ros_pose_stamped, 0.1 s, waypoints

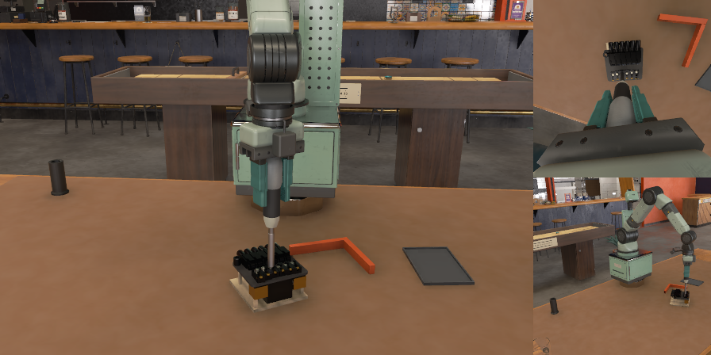R 476 3 199, 0 -1 -100, -61 79 0, 35. Camera 1282 79 502, -94 -10 -32, -10 99 0
pose: {position: {x: 0.4758, y: 0.0034, z: 0.1988}, orientation: {x: 0.325, y: -0.946, z: 0.003, w: 0.003}}
gripper: {position: 0.0346}

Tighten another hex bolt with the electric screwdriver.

pose: {position: {x: 0.4755, y: 0.0057, z: 0.1969}, orientation: {x: 0.326, y: -0.945, z: 0.000, w: -0.001}}
gripper: {position: 0.0000}
